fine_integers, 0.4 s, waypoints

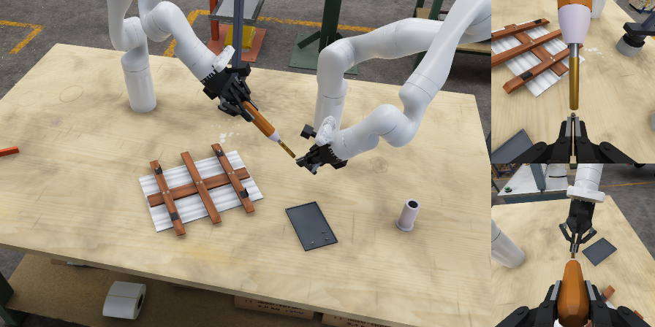R 334 116 267, 4 69 -72, 99 -10 -4, 30. L 349 282 125, -27 -60 -75, -96 22 17, 2. Camera 1254 307 1014, -69 -15 -71, -21 98 0
33407,11604,26654,-18670,-16680,-7161,3046,34916,28172,12536,15921,-18822,3995,175

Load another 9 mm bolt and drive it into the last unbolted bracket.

33408,11587,26762,-18638,-16653,-7198,0,34913,28173,12542,15919,-18823,3996,0
